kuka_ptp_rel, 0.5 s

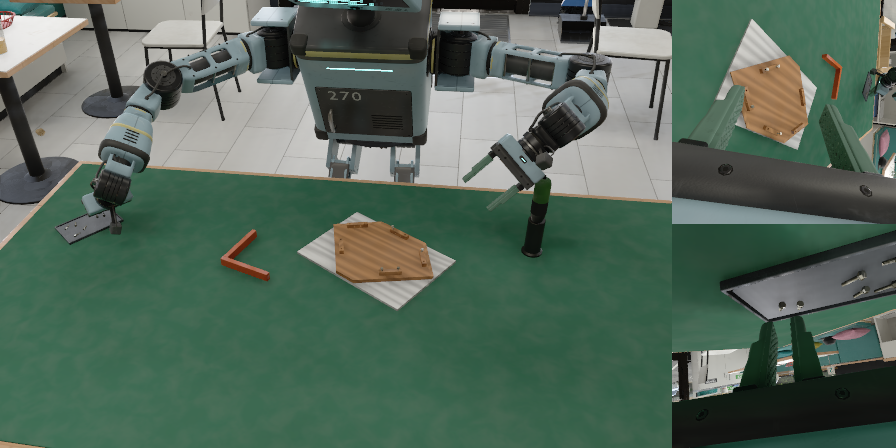R joints 121 48 -127 52 81 -97 -42, 484 -631 797, -51 -54 -67, 73 -68 -1, 14. L joints 124 71 -89 93 -49 58 5, 575 317 984, 33 -72 -61, -26 -70 67, 69. Torso joints 355. Base. Camera 1770 258 1752, -79 -17 -59, -18 98 -4

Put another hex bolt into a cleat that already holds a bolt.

R: PTP_REL {A1 -0.88, A2 -0.23, A3 0.18, A4 -0.74, A5 0.02, A6 0.60, A7 -0.11}
R: GRIP(13.2)
